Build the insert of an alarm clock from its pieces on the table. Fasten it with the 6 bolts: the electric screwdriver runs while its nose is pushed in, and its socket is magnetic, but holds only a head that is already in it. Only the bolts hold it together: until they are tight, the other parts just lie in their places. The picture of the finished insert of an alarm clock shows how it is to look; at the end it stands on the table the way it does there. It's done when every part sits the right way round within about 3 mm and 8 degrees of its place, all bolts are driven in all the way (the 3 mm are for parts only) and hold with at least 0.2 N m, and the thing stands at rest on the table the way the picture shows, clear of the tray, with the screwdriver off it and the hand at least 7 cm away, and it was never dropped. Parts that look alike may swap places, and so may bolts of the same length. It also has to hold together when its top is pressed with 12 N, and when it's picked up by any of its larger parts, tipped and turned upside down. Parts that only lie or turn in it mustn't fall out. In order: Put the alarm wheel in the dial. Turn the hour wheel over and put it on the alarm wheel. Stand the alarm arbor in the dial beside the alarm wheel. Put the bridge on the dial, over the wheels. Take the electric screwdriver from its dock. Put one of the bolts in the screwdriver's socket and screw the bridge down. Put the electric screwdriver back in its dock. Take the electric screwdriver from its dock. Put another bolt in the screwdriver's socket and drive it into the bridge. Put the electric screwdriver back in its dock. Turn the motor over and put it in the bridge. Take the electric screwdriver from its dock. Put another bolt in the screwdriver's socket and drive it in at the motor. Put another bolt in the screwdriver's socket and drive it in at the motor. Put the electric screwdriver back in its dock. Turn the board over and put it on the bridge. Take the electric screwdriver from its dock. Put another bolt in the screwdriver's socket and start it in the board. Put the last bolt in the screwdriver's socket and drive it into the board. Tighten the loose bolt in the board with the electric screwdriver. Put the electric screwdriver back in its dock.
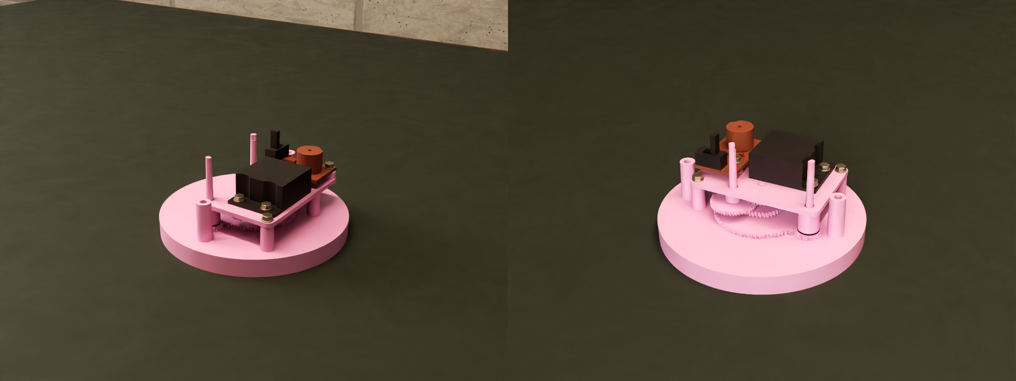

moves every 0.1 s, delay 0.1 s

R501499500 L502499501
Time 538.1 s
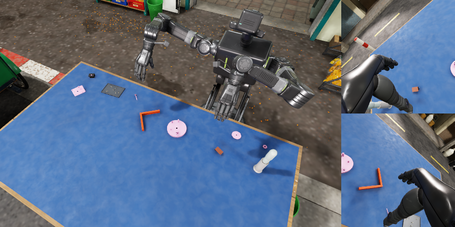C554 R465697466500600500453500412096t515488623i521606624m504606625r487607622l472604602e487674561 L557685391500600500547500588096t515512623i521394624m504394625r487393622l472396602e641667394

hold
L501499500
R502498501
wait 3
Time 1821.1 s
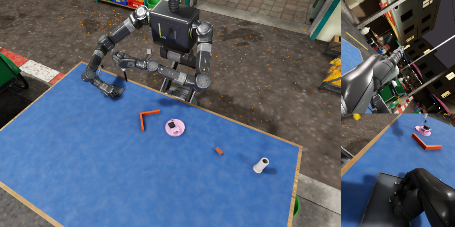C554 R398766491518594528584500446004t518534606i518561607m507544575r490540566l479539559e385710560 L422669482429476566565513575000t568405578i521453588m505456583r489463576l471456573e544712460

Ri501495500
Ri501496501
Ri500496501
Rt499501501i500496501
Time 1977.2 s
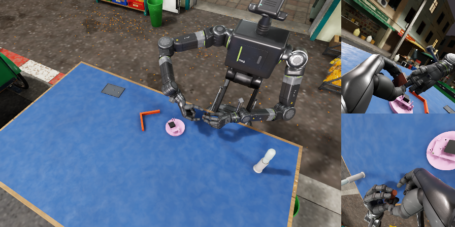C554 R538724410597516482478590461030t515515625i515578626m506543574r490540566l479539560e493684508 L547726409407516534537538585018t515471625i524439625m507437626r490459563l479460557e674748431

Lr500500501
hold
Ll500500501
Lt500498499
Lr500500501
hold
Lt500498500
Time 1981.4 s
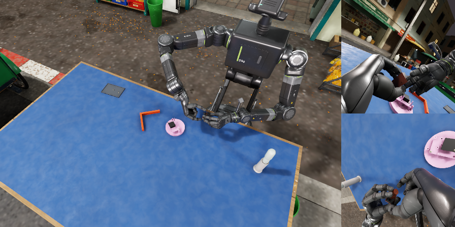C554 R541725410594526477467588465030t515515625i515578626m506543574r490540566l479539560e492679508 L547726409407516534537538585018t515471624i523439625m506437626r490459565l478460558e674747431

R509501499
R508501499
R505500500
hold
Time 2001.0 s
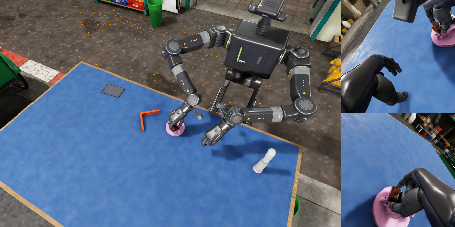C554 R505753407491600497410490457022t515522624i515573626m506544566r490541559l478541554e501670483 L551743379500600501589500545048t515485624i523421625m506422625r490459566l479461560e652686388

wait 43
R501498501
hold
hold
R501499500
R501500501
R502500501
hold
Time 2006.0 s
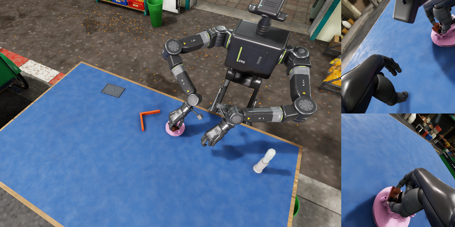C554 R505754407491600497410490457022t515522624i515573626m506544566r490541559l478541554e501670483 L551743379500600501589500545048t515485624i523421625m506422625r490459566l479461560e652686388

hold
hold
hold
hold
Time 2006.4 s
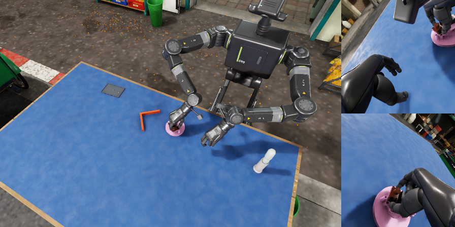C554 R505754407491600497410490457022t515522624i515573626m506544566r490541559l478541554e501670483 L551743379500600501589500545048t515485624i523421625m506422625r490459566l479461560e652686388

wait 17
Rt501506499
hold
hold
hold
hold
hold
hold
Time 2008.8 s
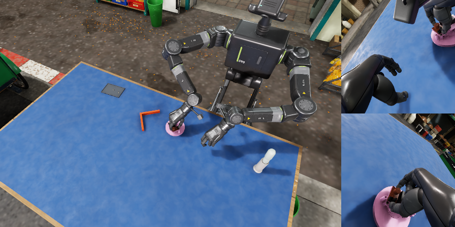C554 R505754407491600497410490457022t515522624i515573626m506544566r490541559l478541554e501670483 L551743379500600501589500545048t515485624i523421625m506422625r490459566l479461560e652686388

Rt500506499
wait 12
Rt500505499i500494499
Rt500502500i500498500
Rt500499500i500501500
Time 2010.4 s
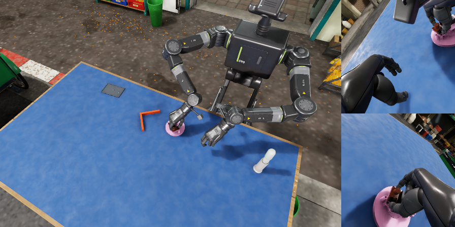C554 R505754407491600497410490457023t515521625i515574626m506544566r490541559l478541554e501670483 L551743379500600501589500545048t515485624i523421625m506422625r490459566l479461560e652686388

Rt500499500
Rt500498500i500502500
Rt500498500i500502500
Rt500497500i500503500
Rm500500503r500500502l500500502
Rm500499505r500500503l500500503
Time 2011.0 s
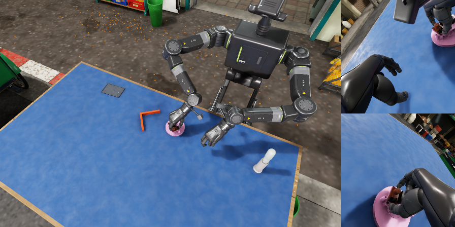C554 R505754407491600497410490457028t515518624i515577626m506544567r490541560l478541554e501670483 L551743379500600501589500545048t515485624i523421625m506422625r490459566l479461560e652686388

Rm500500506r500500503
Rr500500503
Rm500500503l500500502
Rr500500502
R501493501r500500502
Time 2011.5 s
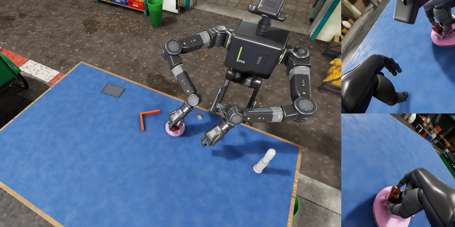C554 R505754407491600497410490457028t515517624i515577626m506544573r490541564l478541557e501670483 L551743379500600501589500545048t515485624i523421625m506422625r490459566l479461560e652686388

R501487501l500499501
R501481500r500499501
R502478500r500499501l501499501e500486503
R502471501
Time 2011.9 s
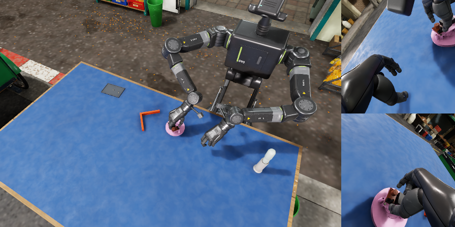C554 R505748407491600497410490457028t515517624i515577626m506543574r490541566l478540559e500667484 L551743379500600501589500545048t515485624i523421625m506422625r490459566l479461560e652686388

R502467501
R501471501
R500478501
R500487501
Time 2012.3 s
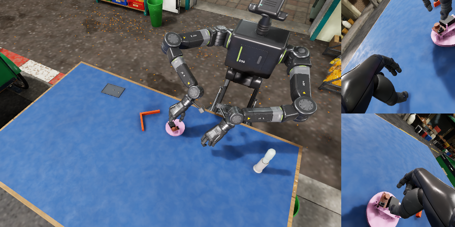C554 R505737407491599496410490457028t515517624i515577626m506543574r490540566l479539559e500661487 L551744379500600501589500545048t515485624i523421625m506422625r490459566l479461560e652686388

hold
hold
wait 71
Lt505497500i500500499
Lt528483498i500500495m500499498r499500504
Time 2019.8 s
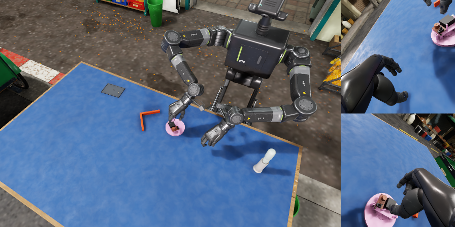C554 R505735407491600497410490457028t515517624i515577626m506543574r490540566l479539559e499661487 L551743379500600501589500545048t515485624i523421625m506422625r490459566l479461560e652686388

Lt549461486i499503488m499497493r498495517l498498508
Lt547442469i500498483m499496492r497480531l495490520
Lt521436459i500496486m499495490r497468533l493478527
Lt502456468r499473521l489476520
